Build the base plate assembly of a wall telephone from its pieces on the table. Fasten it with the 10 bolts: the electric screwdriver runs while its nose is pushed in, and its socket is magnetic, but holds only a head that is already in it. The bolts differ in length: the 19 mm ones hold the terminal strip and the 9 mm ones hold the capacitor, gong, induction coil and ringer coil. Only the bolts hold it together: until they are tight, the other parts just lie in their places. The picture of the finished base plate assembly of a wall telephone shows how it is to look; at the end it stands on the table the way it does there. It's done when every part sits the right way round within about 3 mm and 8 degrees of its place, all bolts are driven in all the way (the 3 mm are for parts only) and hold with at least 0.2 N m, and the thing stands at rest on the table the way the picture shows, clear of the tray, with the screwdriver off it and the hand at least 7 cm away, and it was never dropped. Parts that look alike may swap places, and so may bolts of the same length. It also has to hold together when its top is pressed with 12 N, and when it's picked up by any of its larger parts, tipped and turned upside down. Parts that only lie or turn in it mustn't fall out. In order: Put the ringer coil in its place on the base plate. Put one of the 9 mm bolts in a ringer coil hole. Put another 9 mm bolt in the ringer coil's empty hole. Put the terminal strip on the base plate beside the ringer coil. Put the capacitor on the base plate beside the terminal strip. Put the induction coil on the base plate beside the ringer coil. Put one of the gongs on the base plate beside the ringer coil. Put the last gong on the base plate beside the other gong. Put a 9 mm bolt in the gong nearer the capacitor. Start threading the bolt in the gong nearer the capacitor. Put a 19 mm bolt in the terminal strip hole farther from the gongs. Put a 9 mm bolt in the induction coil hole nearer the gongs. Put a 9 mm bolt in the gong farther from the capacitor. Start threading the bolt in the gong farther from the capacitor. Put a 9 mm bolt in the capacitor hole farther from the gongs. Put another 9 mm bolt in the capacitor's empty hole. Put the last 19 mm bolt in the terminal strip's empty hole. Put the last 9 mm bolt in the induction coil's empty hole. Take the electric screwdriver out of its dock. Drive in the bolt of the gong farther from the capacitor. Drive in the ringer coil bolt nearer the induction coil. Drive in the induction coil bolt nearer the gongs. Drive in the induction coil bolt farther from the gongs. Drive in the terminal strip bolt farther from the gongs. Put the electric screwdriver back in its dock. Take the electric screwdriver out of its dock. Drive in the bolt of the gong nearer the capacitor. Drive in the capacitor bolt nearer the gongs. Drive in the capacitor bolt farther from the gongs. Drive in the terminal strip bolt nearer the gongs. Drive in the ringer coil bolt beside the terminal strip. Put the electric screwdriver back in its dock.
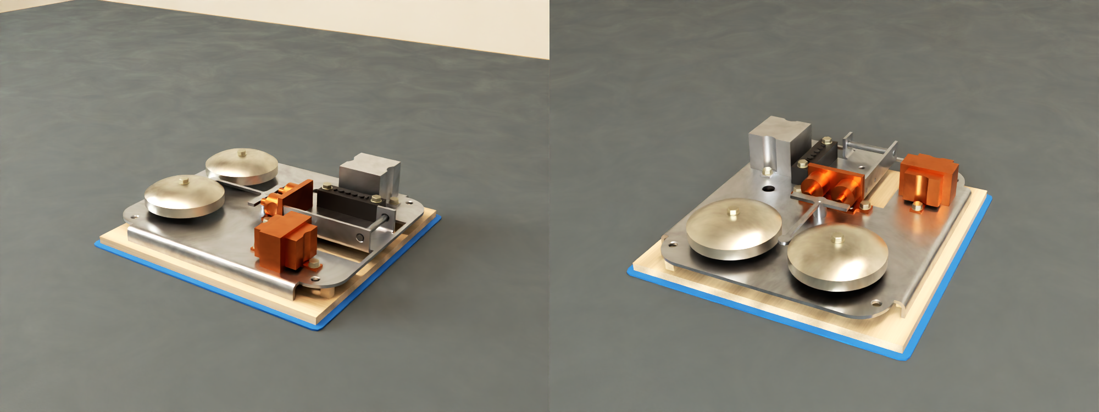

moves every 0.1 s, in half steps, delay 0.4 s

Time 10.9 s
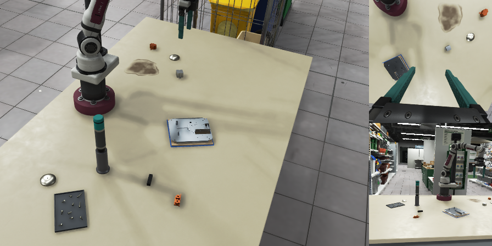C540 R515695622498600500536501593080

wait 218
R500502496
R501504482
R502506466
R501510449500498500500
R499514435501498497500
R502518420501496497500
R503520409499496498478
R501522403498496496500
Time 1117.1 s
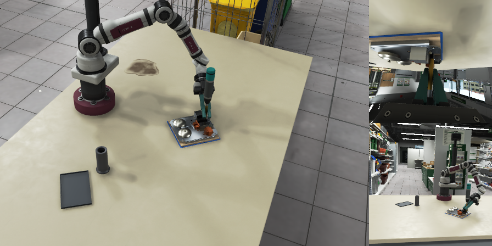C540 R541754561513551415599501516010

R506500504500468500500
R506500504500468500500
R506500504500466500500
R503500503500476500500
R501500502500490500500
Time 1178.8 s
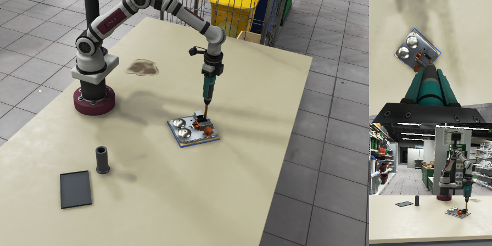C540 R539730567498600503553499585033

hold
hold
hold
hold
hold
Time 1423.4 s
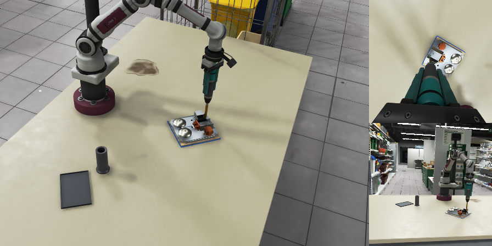C540 R540727569501600499428500430033

R500502500502502499517
hold
hold
hold
hold
hold
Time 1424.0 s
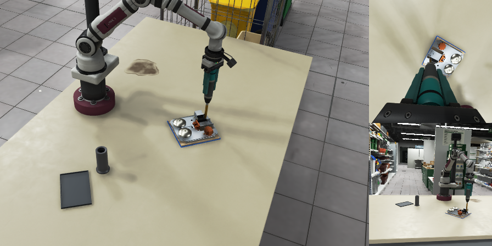C540 R540727569501600500428501430033

hold
hold
R500498500500512500500
R500498500500536500500
R500498500500560500500
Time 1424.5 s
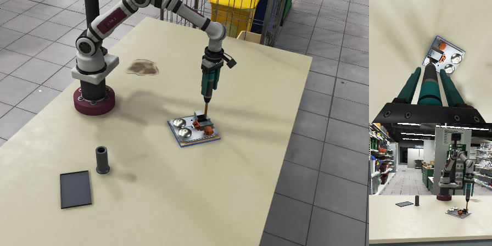C540 R540728569501600500428501431050

R500500500500582500500
R500500500500596500500
R500500500500600500500
R498500501500600500500
R498500501500600500500
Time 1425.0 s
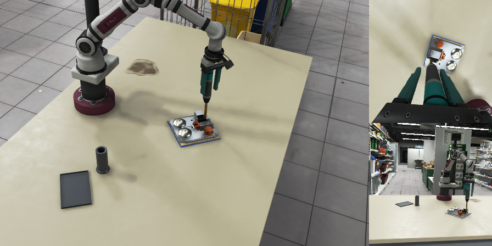C540 R540727569501600500413501452050

R500500500500598500500
R500500500500600500500
R500500500500600500500
R499500498500600500500
R501500497500600500500
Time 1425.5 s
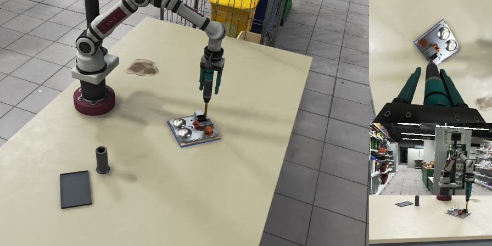C540 R540727569501600499409501542050

R500500500500600500500
R500500500502600499500
R500500500502600499500
R500500500500598500500
R500500500500598500500
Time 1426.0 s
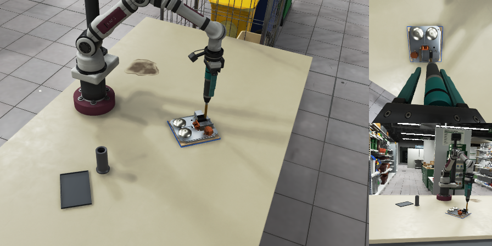C540 R540727568499600498482502598050

R500500500502600499500
R498500501502600499500
R500500500500600500500
R501500502500600500500
R501500502500600500500
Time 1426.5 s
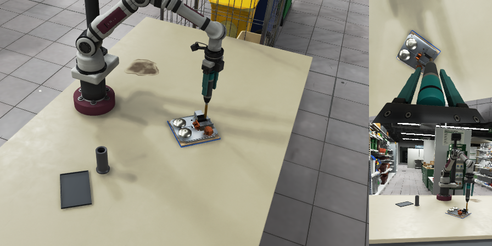C540 R540727568499600500570501572050

R500500500500600500500
R499500498500600500500
R499500498499600498500
R499500498499600498500
R502500499502600499500
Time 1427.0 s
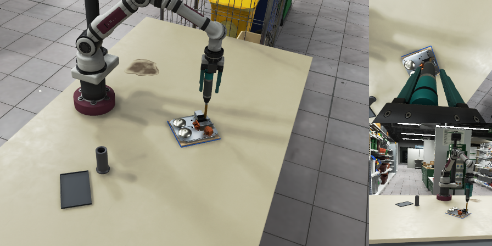C540 R540727569499600501599501484050

R502500499502600499500
R500500500500600500500
R500500500500592500500
R500500500500576500500
R500500500500552500500
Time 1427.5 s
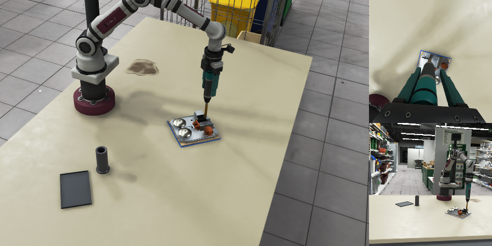C540 R540727569500600502543501410050

R500500500498524501500
hold
hold
hold
hold
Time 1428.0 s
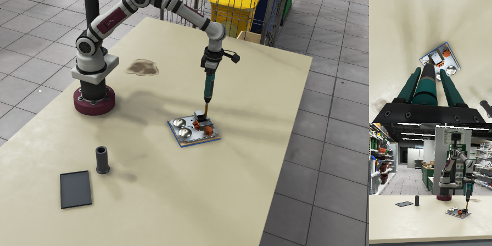C540 R540727569501600501469502405050

hold
hold
hold
hold
hold
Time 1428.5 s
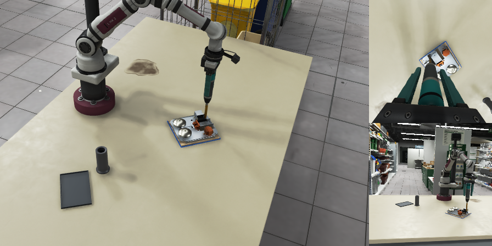C540 R540727569501600500467501406050

hold
hold
hold
hold
hold
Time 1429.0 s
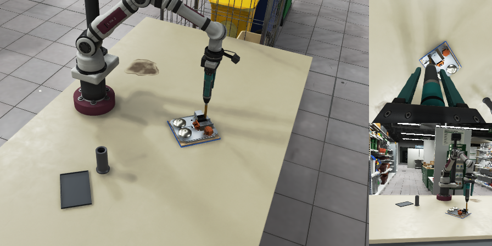C540 R540727569501600500467501406050

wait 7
R500500500500500500497
R496500500500500496508
R490500502501500493497
R491498504499500494500
R496498502499500498497
hold
R500502500500500500497
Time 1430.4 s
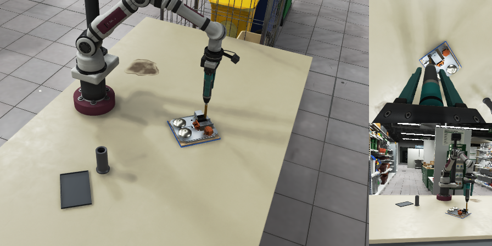C540 R539727569502600500467501406047

hold
R500500500
R500500500500500500497
hold
R500500500500500500497
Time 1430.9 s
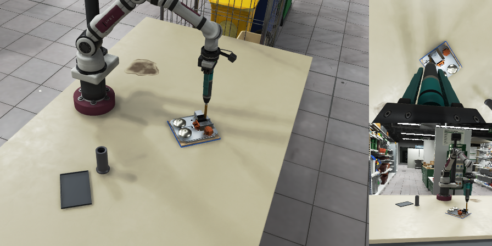C540 R538727569505600500467502406038

hold
R500500500500500500497
hold
hold
R504500498501500502496
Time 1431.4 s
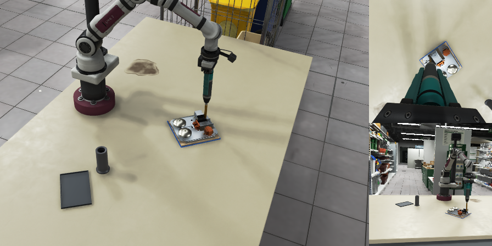C540 R538727569505600500467502406033

R509500500501500506508
R509500500501500506500
hold
R502500499500482500500
R503500501500456500500
R503500501499432498500
R500502500501412497500
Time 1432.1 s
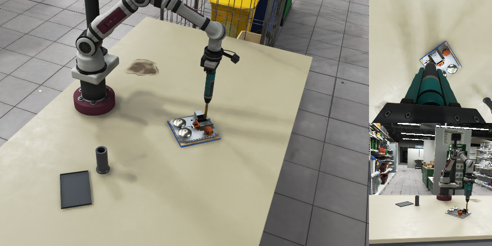C540 R540727569501600501467501406033

R500502500502402499500
R500500500500400500500
R500500500500400500500
R502500499500400500500
R502500499500400500500
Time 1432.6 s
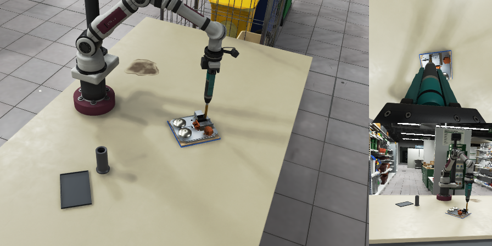C540 R539727569501600501525501403033

R500500500500400500500
R500500500500400500500
R501500502500400500500
R500500500500400500500
R500500500500400500500
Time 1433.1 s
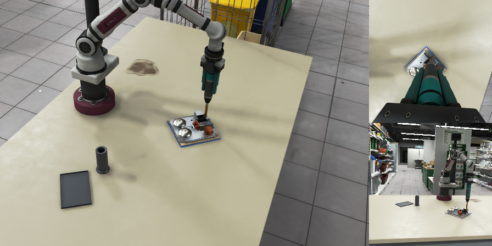C540 R540727569499600501593501464033

R500500500501400502500
R500500500501400502500
R498500501500400500500
R498500501500400500500
R500500500501400502500
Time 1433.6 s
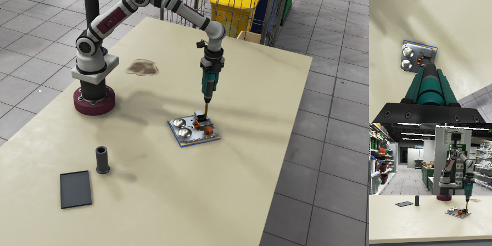C540 R540727568499600500583501556033

R499502498501400502500
R498502501500400500500
R498500501500400500500
R501500502499400503500
R500500500499402503500
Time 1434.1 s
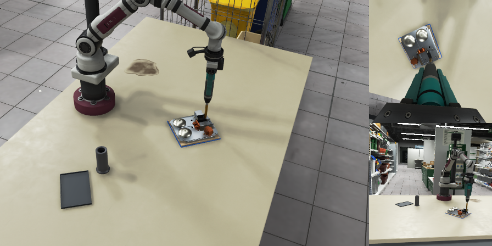C540 R540727569499600499502501600033

R500500500500400500500
R500500500500400500500
R500500500500400500500
R499502498500400500500
R499502498500400500500
